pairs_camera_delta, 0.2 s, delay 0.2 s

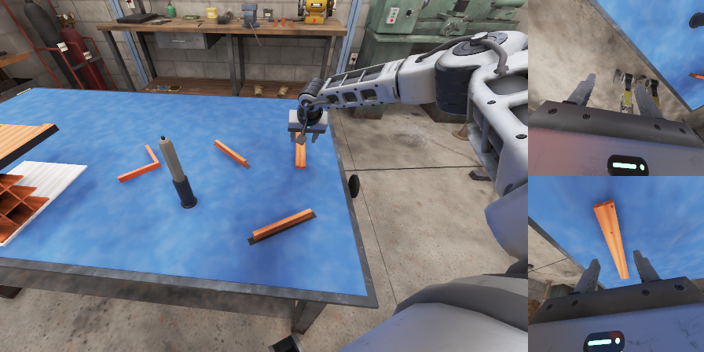R 132 -128 709, 5 34 94, -99 -8 8, 60. L -399 64 232, 0 71 71, 91 -29 29, 70. Base. Head -23 45. Camera 1263, 0 -71 -71

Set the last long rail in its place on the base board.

R: position x=+5 y=-1 z=+33 rotation rx=+0.0 ry=-0.3 rz=+0.4 grip=-3 | base forward=+0 left=+0 turn_left=+0.0
